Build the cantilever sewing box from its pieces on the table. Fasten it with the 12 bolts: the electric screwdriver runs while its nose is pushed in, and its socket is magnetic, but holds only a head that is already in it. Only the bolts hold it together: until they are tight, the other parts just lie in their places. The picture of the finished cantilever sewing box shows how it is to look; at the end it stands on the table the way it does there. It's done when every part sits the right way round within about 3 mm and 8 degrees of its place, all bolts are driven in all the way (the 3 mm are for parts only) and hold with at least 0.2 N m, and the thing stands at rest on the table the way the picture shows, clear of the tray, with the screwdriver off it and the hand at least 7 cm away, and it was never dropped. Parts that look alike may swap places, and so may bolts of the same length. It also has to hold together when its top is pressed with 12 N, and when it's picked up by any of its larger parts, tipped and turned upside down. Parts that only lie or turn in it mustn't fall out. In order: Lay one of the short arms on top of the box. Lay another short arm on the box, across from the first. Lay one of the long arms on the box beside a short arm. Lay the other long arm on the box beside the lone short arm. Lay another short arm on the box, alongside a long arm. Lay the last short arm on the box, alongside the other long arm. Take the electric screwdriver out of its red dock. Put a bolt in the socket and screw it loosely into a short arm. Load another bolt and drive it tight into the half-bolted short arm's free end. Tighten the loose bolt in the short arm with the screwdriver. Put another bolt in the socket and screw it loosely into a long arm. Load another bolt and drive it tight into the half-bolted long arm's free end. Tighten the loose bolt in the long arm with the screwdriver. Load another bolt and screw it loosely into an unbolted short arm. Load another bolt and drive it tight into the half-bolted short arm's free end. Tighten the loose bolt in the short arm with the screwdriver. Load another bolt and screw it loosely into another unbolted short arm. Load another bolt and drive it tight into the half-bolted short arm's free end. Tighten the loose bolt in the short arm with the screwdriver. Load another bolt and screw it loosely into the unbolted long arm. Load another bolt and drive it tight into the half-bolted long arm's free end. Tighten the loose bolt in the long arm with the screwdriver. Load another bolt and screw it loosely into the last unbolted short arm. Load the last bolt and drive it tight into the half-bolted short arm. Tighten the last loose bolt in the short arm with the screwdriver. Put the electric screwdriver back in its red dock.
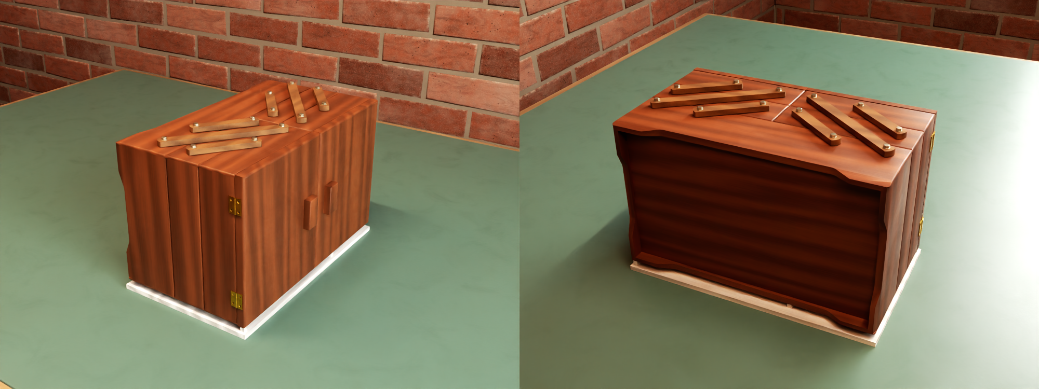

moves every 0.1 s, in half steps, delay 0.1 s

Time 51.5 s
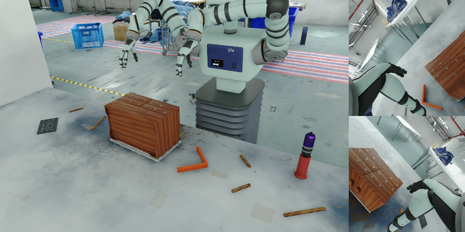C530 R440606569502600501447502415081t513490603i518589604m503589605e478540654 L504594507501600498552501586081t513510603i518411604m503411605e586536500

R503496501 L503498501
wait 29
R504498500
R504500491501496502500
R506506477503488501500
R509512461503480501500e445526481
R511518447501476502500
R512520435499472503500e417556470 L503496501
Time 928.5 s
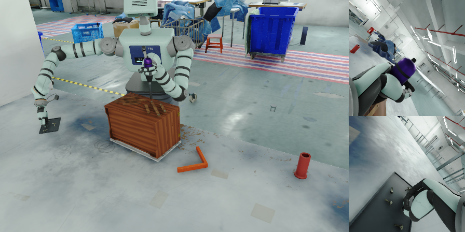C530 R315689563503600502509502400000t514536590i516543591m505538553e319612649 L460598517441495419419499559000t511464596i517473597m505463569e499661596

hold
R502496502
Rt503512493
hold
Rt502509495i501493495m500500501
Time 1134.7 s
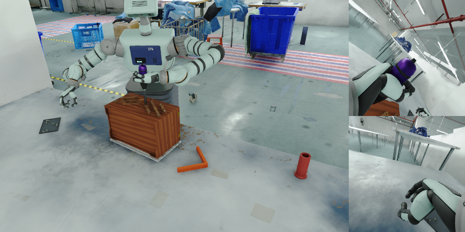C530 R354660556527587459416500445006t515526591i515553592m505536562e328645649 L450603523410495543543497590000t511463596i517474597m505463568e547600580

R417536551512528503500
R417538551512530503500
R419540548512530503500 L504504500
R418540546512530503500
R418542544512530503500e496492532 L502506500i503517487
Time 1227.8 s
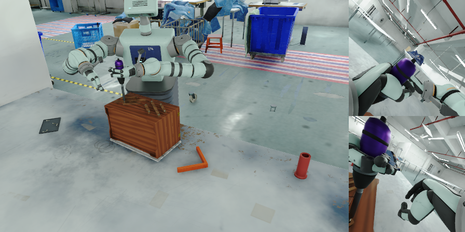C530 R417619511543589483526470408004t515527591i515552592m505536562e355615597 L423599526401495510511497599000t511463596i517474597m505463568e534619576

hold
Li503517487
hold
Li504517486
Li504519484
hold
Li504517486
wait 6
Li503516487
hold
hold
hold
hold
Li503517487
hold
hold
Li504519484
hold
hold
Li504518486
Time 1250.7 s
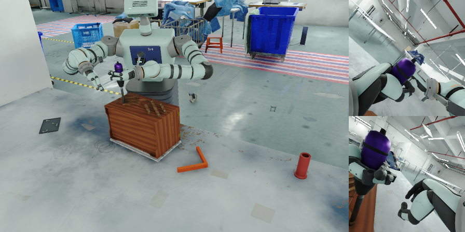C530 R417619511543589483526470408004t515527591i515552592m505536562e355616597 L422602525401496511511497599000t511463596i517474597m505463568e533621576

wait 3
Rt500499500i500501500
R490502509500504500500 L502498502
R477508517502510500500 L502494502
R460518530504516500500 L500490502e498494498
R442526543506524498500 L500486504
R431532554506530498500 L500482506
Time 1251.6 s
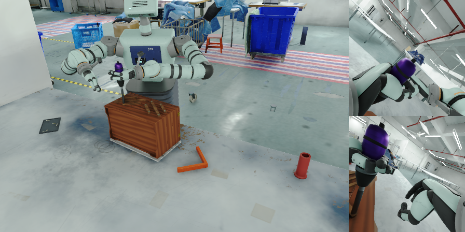C530 R410622515541589481516472405006t515526590i515553592m505536562e346618604 L422601525401496510511497599000t511463596i517474597m505463568e533620575

R427534560506532498500 L500482506
R427536560508532498500
R427536558508532498500
R427538556508532498500
R425540552510532497500
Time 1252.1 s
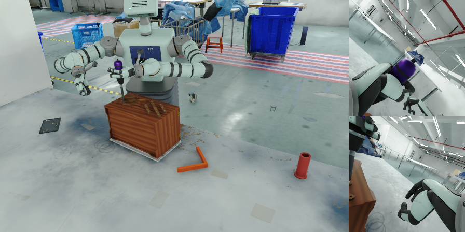C530 R389633530537589473486477404006t515526590i515553592m505536562e330620622 L422599525401495510511497599000t511463596i517474597m505463568e533619575

R425538552510532497500 Li503516488
R429536554508534498500
R429538554508534498500
R427540554508532498500 Lt514485494i504518485
R425540554508532498500
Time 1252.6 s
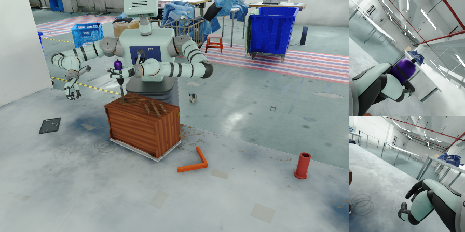C530 R369644545531590469456485411006t515526591i515553592m505536562e321616641 L422599525401495510511497599000t511462596i517473598m505463568e533619575

R425540556508534498500
R427540556508534498500 Li503517487
R427542556508534500500
R425540554508534500500
R421538554508534498500 Li504518485
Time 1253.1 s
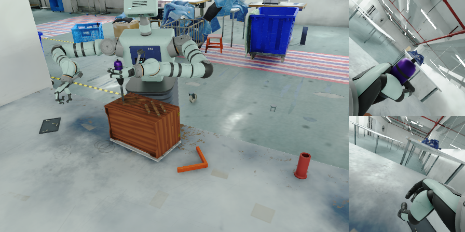C530 R348656559523591467430492429006t515526591i515553592m505536562e317608657 L422599525401495510511497599000t511462596i517473598m505463568e533619575

R423540556508534498500
R427542556508534498500
R429544552508534498500
R430546548508534500500 Li503517487
R432546546508532500500
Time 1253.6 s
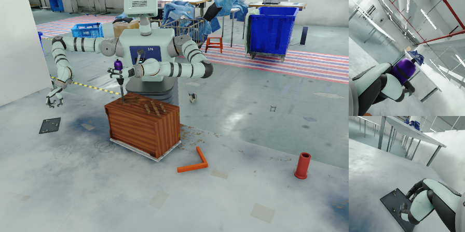C530 R327669573515593467411498454006t515526591i515553592m505536562e318599664 L422599525401495510511497599000t511463596i517474597m505463568e533619575

R434548546508532498500
R444548541508530498500 Li504519485
R458548534506526500500 Li504519484
R475536523504518500500
R489522513
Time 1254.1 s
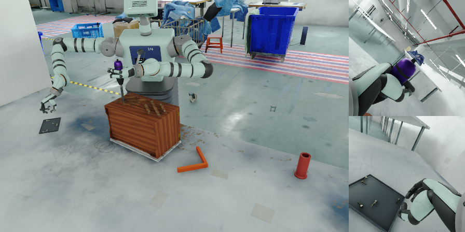C530 R312683583509595470402503479006t515526591i515553592m505536562e317605666 L422599525401495510511497599000t511462596i517473598m505463568e533619575

R496510506500504502500 Li504517486
hold
hold
hold
Li503516487
hold
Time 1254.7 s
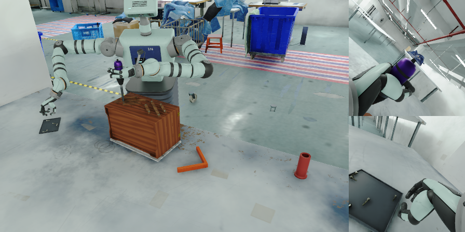C530 R310686584508595470402502482006t515526591i515553592m505536562e317607666 L422599525401495510511497599000t511463596i517473597m505463568e533619575

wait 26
Li503516488
hold
hold
Li504518485
hold
hold
Li503517487
hold
hold
Li504518485
hold
hold
Li503517486
Li503516487
hold
hold
hold
hold
hold
hold
hold
hold
hold
hold
hold
hold
hold
hold
hold
hold
hold
hold
hold
hold
hold
hold
hold
hold
R502496502
R504500494
R507506486 Li503516488
R507512484 Lt514484493
R505514486500498500500
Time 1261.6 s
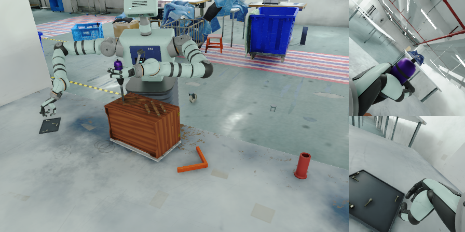C530 R311687582508595470402502482006t515526591i515553592m505536562e317613665 L422599525401495510511497599000t511463596i517473597m505463568e533619575

R504512492 Li504518485
R504508496500494500500
R504504494500486500500
R501500490498478500500 Li503517487
R505498488498476500500
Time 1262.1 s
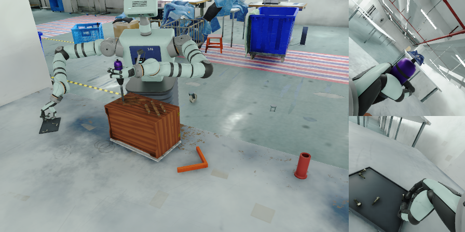C530 R312691579510595471403502474006t515526591i515553592m505536562e317616664 L422599525401495510511497599000t511462596i517474597m505463568e533619575

R509496487500474500500
R511496489500474500500 Li504518485
R514496491500474500500 Lt514485494
R514496495500474500500
R516496497498476500500 Lt514485493i503517486
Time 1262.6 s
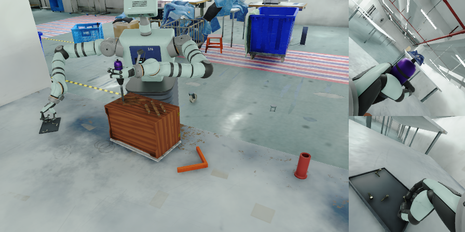C530 R314691575517595475413503451006t515526591i515553592m505536562e317614664 L422599525401495510511497599000t511463597i517474597m505463568e533619575

R516496501498476500500 Li503516487
R516496503500476500500
R514496503500478500500
R514496505500480500500i500501499
R510496507500484500500
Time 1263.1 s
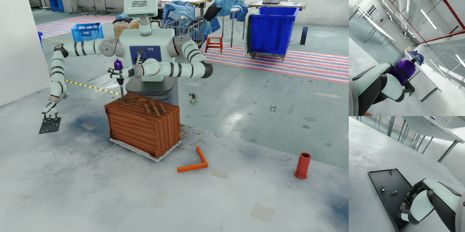C530 R318691575522595479426502433006t515526590i515553592m505536562e317611665 L422599525401495510511497599000t511463596i517474597m505463568e533619575

R510496507500486498500
R508496508500488500500
R506494506500492500500i500500501
R506488504
R502482504498496500500t500501500i500498501
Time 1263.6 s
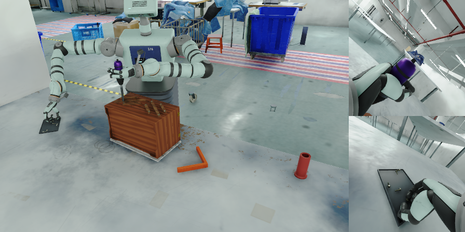C530 R320691577525595481434503425006t515526590i515554591m505536562e317608665 L422599525401495510511497599000t511463596i517474597m505463568e533619575

R490480507498488498500t500503499i500497499
R481480511498480496500t501508497i501493497m500500498
R479482513498478496500t501512494i502490494m500500497
R481486511498480496500t501510495
R488490507498490498500t499495502i499504502m500500502
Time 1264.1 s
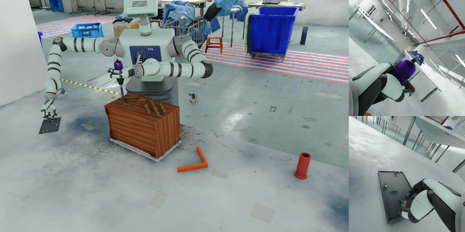C530 R316687579530594484445503416000t515534587i516546588m505536560e318599664 L422599525401495510511497599000t511463596i517474597m505463568e533619575

Rm500500502
hold
Rm500500501
hold
hold
